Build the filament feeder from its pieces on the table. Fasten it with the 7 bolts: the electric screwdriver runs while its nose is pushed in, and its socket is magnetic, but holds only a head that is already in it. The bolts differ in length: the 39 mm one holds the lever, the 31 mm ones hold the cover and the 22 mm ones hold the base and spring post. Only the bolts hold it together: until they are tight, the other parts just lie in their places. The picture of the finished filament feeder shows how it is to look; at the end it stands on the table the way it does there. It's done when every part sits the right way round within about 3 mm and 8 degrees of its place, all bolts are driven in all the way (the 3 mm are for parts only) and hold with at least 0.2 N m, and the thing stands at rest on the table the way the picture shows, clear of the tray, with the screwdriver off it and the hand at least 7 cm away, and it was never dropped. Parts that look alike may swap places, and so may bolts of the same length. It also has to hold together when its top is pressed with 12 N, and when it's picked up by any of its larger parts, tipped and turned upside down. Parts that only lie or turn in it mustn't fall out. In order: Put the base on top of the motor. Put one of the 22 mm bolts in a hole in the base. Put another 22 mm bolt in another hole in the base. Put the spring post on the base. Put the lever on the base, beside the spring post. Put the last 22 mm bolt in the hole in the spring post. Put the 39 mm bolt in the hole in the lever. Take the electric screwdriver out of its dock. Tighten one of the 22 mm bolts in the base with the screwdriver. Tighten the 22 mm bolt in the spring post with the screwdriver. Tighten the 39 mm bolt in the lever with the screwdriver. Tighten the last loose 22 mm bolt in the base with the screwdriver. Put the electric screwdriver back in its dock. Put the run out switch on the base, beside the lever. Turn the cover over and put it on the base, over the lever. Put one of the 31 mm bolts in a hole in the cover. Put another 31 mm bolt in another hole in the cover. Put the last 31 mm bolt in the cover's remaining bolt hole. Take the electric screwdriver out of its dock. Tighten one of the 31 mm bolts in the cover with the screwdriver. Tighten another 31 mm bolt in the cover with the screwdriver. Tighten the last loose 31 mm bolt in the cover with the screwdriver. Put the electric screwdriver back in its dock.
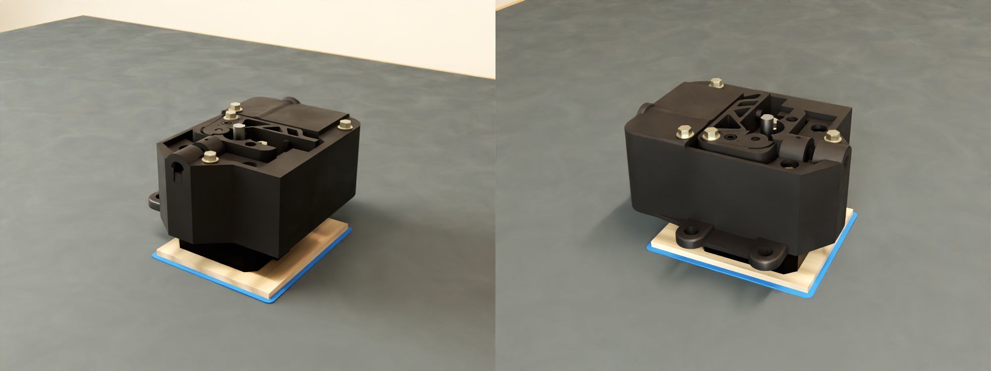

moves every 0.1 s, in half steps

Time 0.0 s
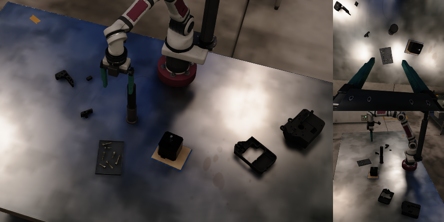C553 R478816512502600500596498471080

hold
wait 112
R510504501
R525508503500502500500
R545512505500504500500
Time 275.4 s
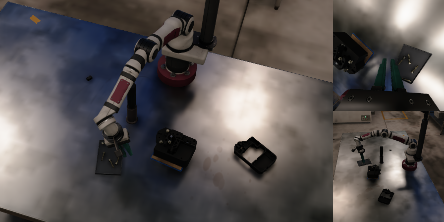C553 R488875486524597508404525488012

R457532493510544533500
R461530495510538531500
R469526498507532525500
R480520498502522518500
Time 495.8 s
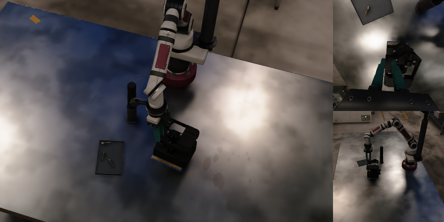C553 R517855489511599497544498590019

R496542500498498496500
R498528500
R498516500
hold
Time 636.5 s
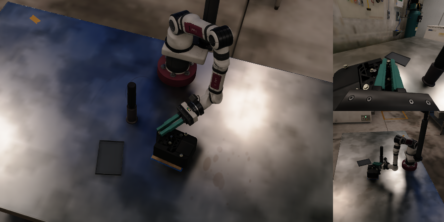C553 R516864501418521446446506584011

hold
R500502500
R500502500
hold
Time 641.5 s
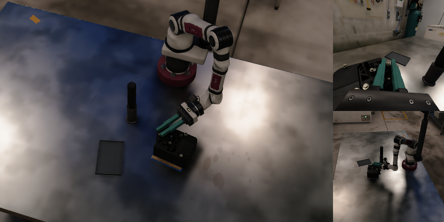C553 R516865501418521446446506584015

R504498503
R509498507
R513496508
R515494510
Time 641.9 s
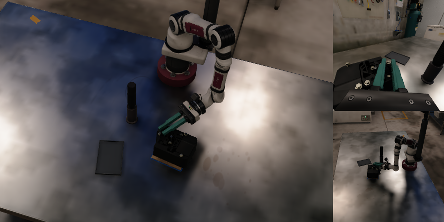C553 R518864503418521446446506584015

R514490512502502498500
R510486513501502496500
R504480514503504494500
R496474513505506489500
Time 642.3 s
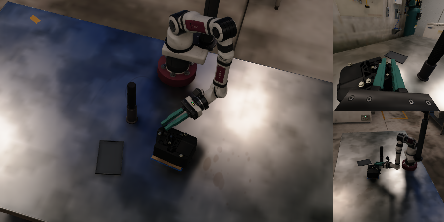C553 R520860506418525448448506585015

R488466514504508485500
R480456519507510479500
R471448526509514471500
R464442533511520462500
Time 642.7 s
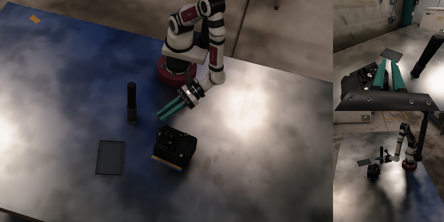C553 R515850510421544457457510590015

R458442539513526456540
R457444544512528450540
R457450544512530450540
R459456543512530450530
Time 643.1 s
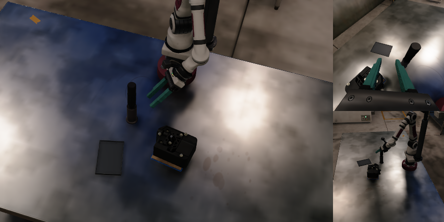C553 R506839519436574478481513597048

R461462541510530448500
R461470541508530449500
R463478541508532451500
R463488541508532451500
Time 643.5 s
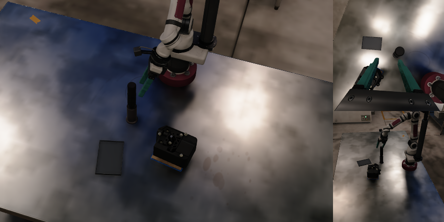C553 R498833528467594493507509599056

R464496539508530451500
R468504534507528457500
R475512527504524465500
R482514518503516475500
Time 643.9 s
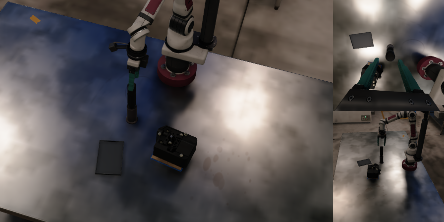C553 R492833534496600500526501596056

R489512511502510486500
R495506507501504494500
hold
hold
hold
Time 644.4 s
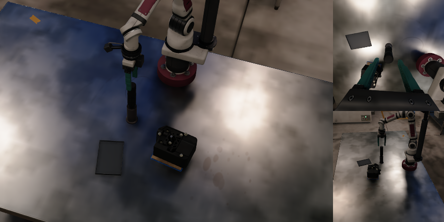C553 R491834535500600501529499596056

hold
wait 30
R500504500
R498510500
R498522500502500500486
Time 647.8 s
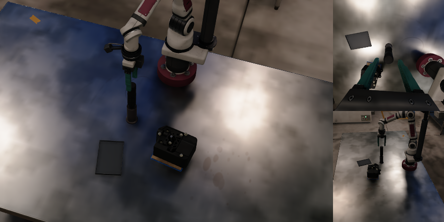C553 R490835535500600501529499596056

R498534500
R498548500
R498558500
R500560500
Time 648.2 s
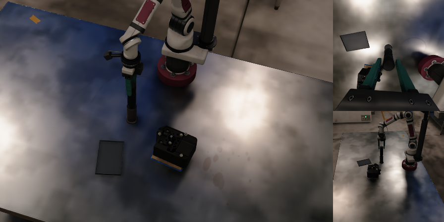C553 R490846535501600502529498596042

R500556500
R500550500
R500540500
R500528500
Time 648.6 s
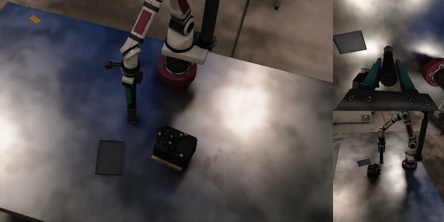C553 R490857535501600502529498596042

R500516500
hold
R500502500
hold
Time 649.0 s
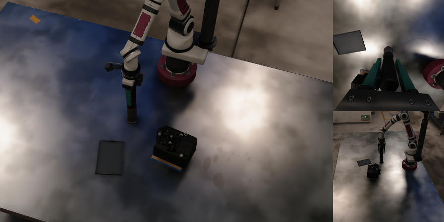C553 R490859535500600502529498596042

R500500500500500500460
R500500500500500500460
R500500500500500500460
hold
hold
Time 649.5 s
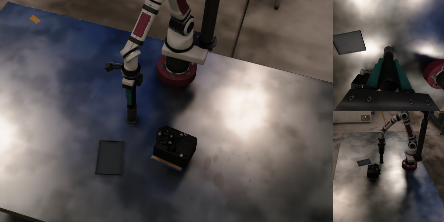C553 R490859535500600501529499596033

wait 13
R500496502
R500492502
R500482500
R500470500
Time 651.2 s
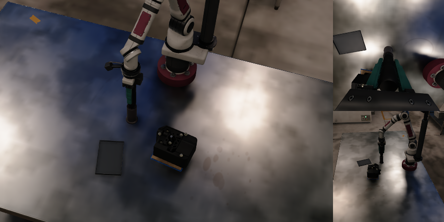C553 R490857535500600502529498596033

R500458500
R500450500
R500448498
R498448498
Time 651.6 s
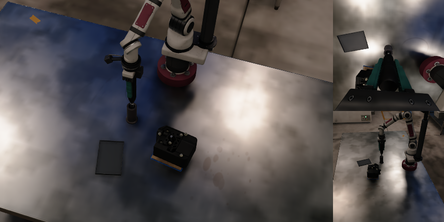C553 R490847535500600502529498596033

R500450498
R504450498500502500500
R509454493500506500500
R515460490500510500500
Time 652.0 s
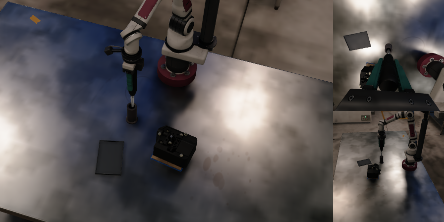C553 R491837535500600501531499595033

R524466483500514500500
R533470476500518500500
R544476468500526500500
R554480463498532498500
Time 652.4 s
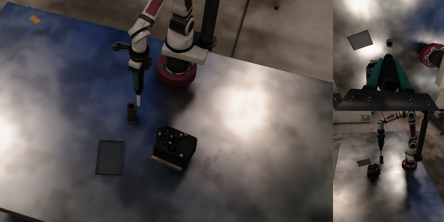C553 R498830530500600502544498590033

R565480456498538498500
R573482451498542498500
R580486446498546498500
R582490444498548498500
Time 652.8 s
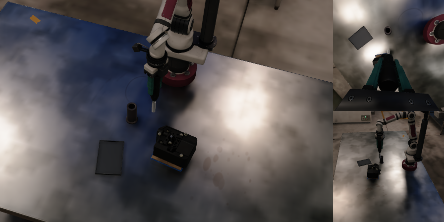C553 R513827520500600501569499572033

R584496443498550496500
R582502442498548496500
R578508444498546496500
R574516449498544496500
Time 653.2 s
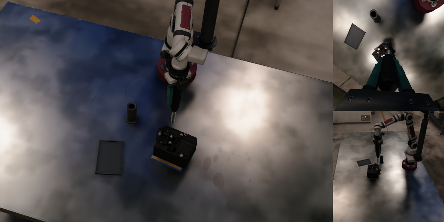C553 R530827508501600501590499543033

R562520460498536498500
R547522470498526498500
R528518480498516498500
R513512490500508498500
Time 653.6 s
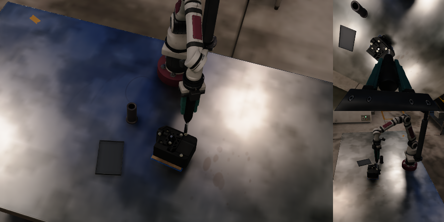C553 R540831501502600500597499524033

hold
R500500498
hold
hold
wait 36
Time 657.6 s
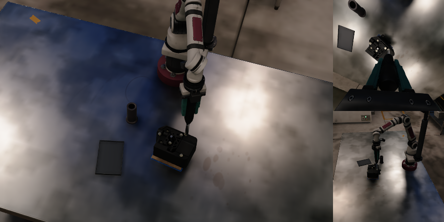C553 R541832501502600500597498523033

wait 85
R500500502
R497504504
R497510504
R498518502
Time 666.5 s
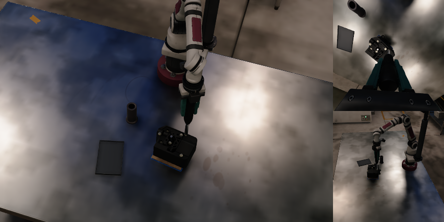C553 R540834502502600500597498523033

R500522502
R500522502
R500518502
R502516500
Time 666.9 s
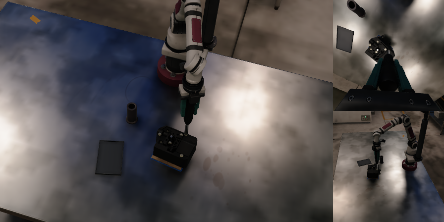C553 R540835502502600500597498523033

R500512500
hold
R500508500
R500510500
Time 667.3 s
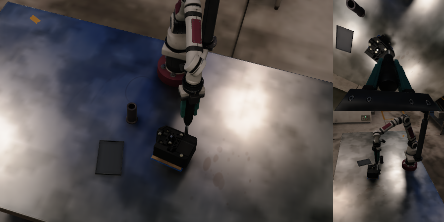C553 R540836502502600500597498523033

R500512500
hold
R500512502
hold
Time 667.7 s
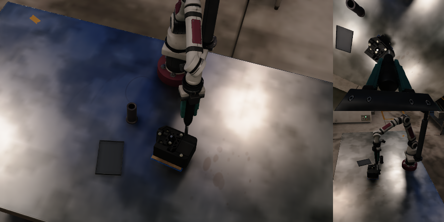C553 R540836502502600499597498523033

R500512500
R500512500
hold
hold
